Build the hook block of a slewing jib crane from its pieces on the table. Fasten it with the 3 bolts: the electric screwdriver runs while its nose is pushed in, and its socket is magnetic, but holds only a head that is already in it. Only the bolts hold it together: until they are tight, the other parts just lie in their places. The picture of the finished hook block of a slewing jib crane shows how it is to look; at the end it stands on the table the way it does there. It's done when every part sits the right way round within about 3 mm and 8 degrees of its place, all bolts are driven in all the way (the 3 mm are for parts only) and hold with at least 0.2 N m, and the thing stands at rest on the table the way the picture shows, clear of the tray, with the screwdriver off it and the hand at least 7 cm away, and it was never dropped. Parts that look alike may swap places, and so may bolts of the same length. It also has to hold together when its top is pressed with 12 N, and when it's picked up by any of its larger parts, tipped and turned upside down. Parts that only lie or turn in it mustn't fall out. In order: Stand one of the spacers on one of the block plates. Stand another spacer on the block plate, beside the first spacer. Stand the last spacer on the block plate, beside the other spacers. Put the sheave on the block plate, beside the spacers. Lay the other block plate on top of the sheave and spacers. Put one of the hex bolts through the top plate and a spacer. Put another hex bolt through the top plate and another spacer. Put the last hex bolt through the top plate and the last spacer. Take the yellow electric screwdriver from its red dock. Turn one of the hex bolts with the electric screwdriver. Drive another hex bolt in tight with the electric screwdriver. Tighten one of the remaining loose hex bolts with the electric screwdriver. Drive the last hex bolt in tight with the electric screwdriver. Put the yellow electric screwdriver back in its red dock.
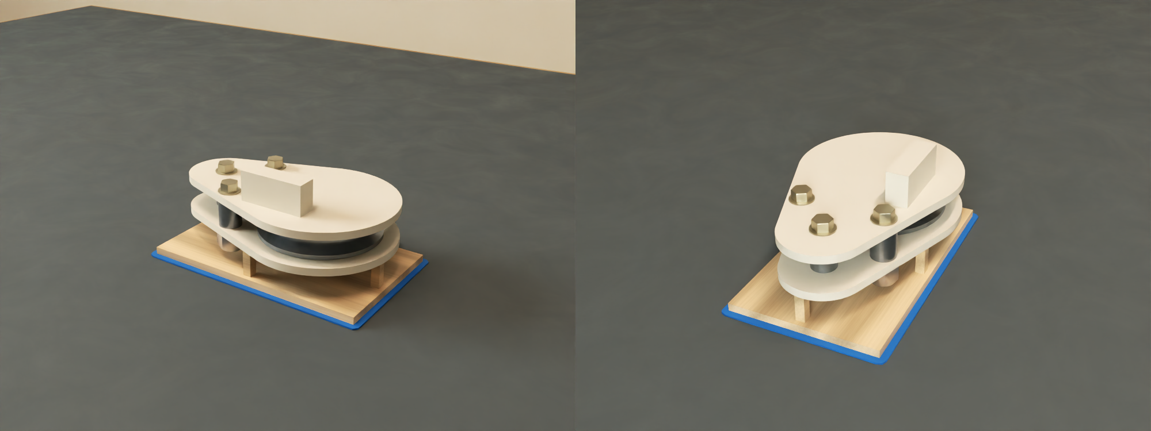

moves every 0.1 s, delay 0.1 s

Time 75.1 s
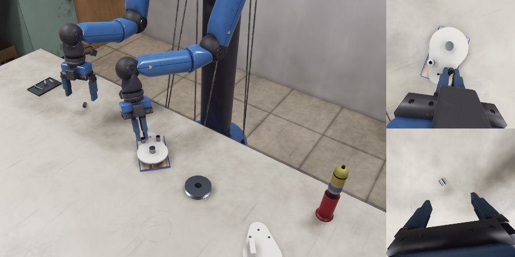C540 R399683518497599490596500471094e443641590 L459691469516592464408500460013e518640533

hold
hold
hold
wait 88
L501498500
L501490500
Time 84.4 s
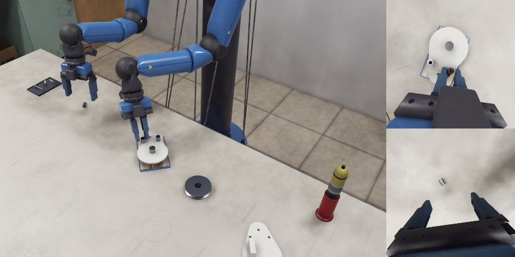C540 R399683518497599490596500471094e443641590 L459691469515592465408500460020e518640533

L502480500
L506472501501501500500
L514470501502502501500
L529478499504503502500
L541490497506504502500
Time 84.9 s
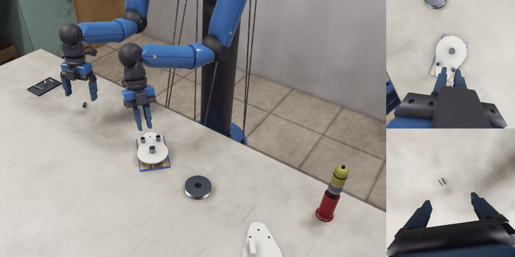C540 R399683518497599490596500471094e443641590 L464678470513593466407500463020e520641533

L545501497508505502500
L543509497508505502500
L539516498506504501500
L533520499505503501500
L525519499504503501500
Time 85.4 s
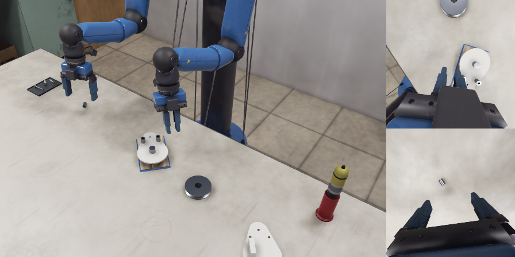C540 R399683518497599490596500471094e443641590 L487682468507597478404500471020e534644538

L517514499503502501500
L509508500
hold
hold
hold
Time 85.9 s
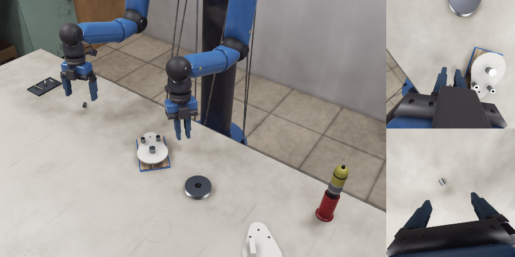C540 R399683518497599490596500471094e443641590 L493687468505598481404500473020e538645541

hold
hold
B501505500
B505517500
B510531500
B513543500
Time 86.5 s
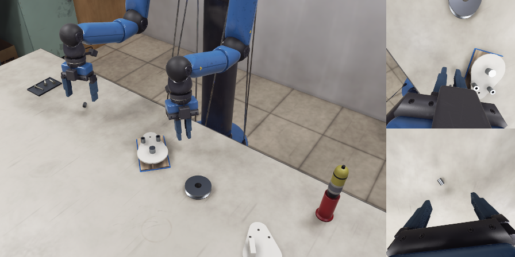C540 R400683516498599490596499471094e445641587 L494687466506598481404500473020e540645538

B515550500
B515550500
B513544500
B509532500
B505516500
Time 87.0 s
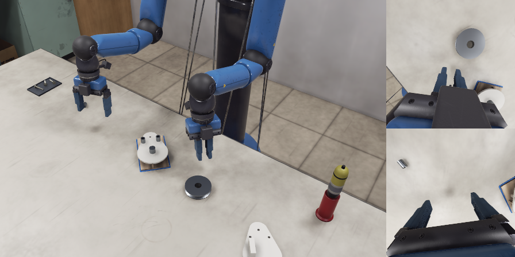C540 R417683493497600491596500471094e460641566 L511688443505598482404500473020e555645517

hold
hold
hold
hold
hold
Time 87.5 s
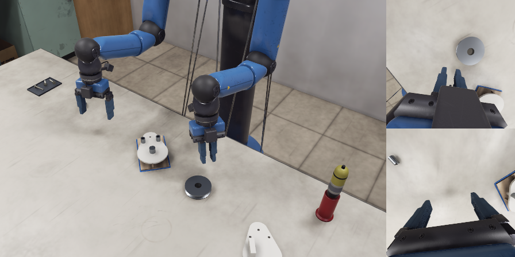C540 R418683492497599490596500471094e462641563 L512687442506598481404500473020e558645514

hold
hold
hold
hold
hold
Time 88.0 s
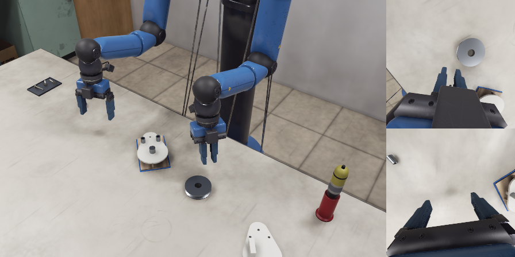C540 R419683491497599490596500471094e463641563 L513687441505598481404500473020e558645514

hold
hold
hold
hold
R500500501500500500493
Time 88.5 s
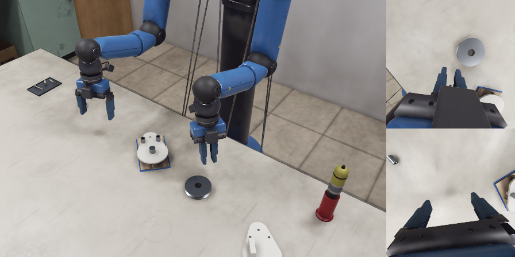C540 R419683491497599490596500471094e463641563 L513687441505598481404500473020e558645514

R496501507499498500500
R492503515499496500481
R487505524498494501500
R482505531498492501466
R480506536498491500500
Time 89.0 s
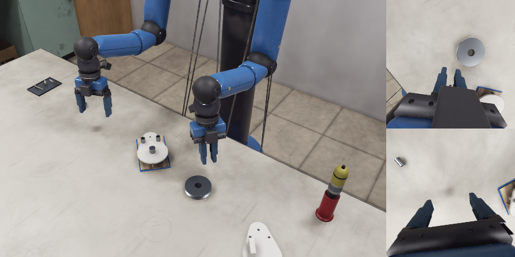C540 R415684497497599488597500477080e463642567 L513687441505598481404500473020e558645514

R479507538497490500481
R478508539497490501500
R478508538497490501489
R480508535498491500500
R483507531498492500495
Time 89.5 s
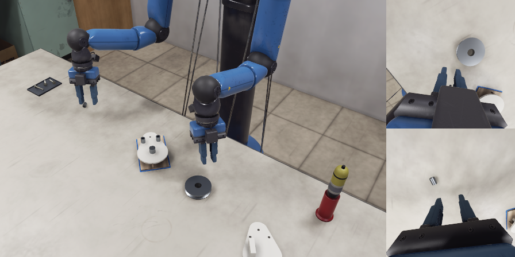C540 R404688517500598482600499495035e466644577 L513687441505598481404500473020e558645514

R487506524498494500500
R490504517499496501500
R494502509500497501500
hold
hold
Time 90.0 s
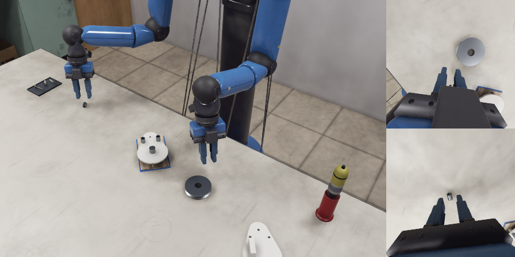C540 R397691529502598479600499506030e465644580 L513687441505598481404500473020e558645514

hold
hold
hold
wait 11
R500501500
R499506500
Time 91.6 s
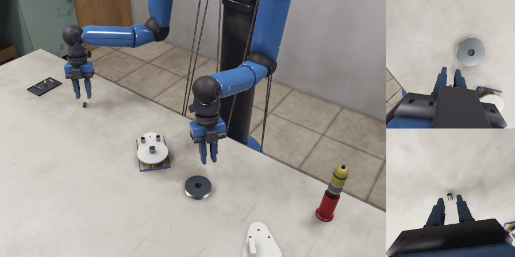C540 R397691529502598479600500506030e465644580 L513687441505598481404500473020e558645514

R498511499
R498513498
R499512498
R500510499
R500507500
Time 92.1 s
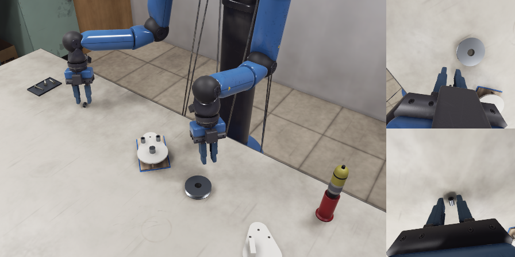C540 R396697528502598479600499506030e465644579 L513687441505598481404500473020e558645514

R501504500
R500501500
hold
R500500500500500500470
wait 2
R500499500
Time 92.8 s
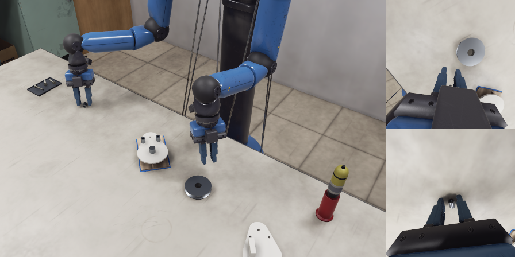C540 R396698528502598479600499506030e465644579 L513687441505598481404500473020e558645514

hold
hold
hold
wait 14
R500497500
R500487500
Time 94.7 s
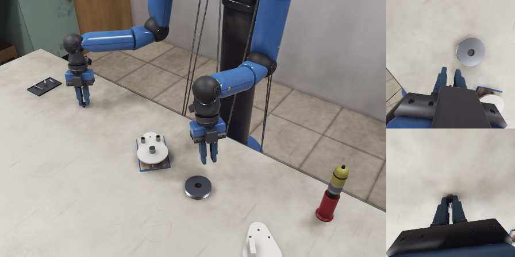C540 R396698528502598479600499506013e465644579 L513687441505598481404500473020e558645514

R502477499500499500500
R505474498503495500500
R509476496506491500500
R512486494508487501500
R514496492509485501500
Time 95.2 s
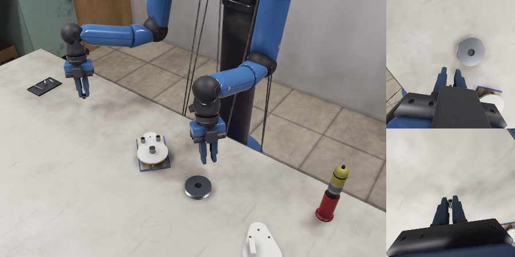C540 R399687527503599485599500516013e464644578 L513687441505598481404500473020e558645514

R515500492509484502500
R515500493509484503500
R514499493508484503500
R513499492508484503500
R513500492508484504500
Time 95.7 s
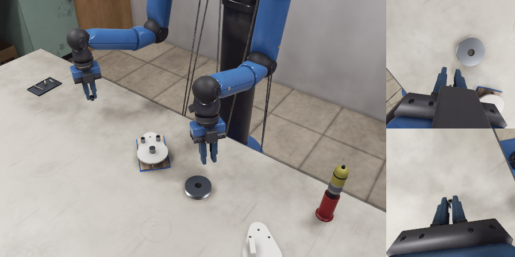C540 R407686523500600502589499545013e465644575 L513687441505598481404500473020e558645514

R514500492508483505500
R513500491508483506500
R513499491507484506500
R513498491506484506500
R512498491506484507500
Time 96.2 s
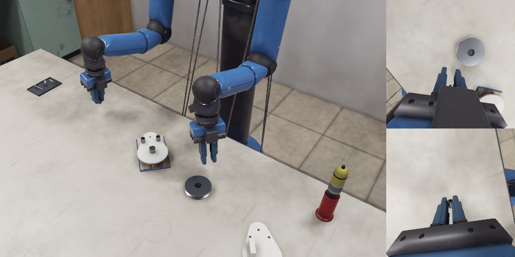C540 R414686518486598515571499570013e468644573 L513687441505598481404500473020e558645514

R512499490506484507500
R512499490506484507500
R512499490505484508500
R512499490504484508500
R512498490504484509500
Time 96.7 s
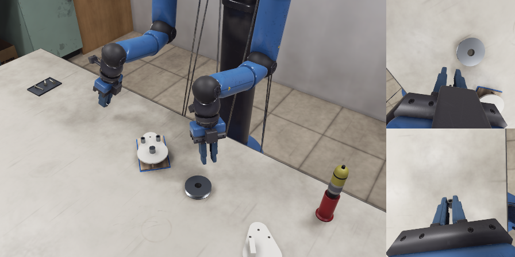C540 R421686512467593518546499589013e472644574 L513687441505598481404500473020e558645514

R512497489503484509500
R512498488502484509500
R512499488502484509500
R512499488502484509500
R513499488501484509500
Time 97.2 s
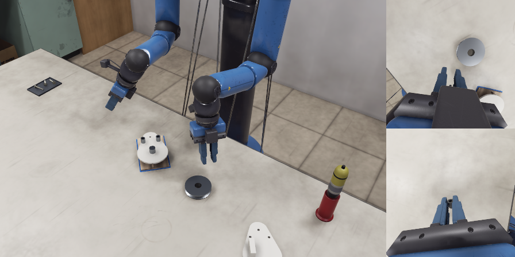C540 R427685506447584510517500599013e476645578 L513687441505598481404500473020e558645514

R513499488500483509500
R513498487500483509500
R513498487500484509500
R513498487499484509500
R514498487498484509500
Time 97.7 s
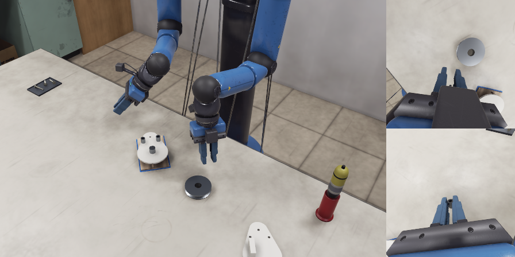C540 R434684499433574491486499599013e478645583 L513687441505598481404500473020e558645514

R514497486497484509500
R514498487497484509500
R514499487496483509500
R514499487496483509500
R515498486495484508500
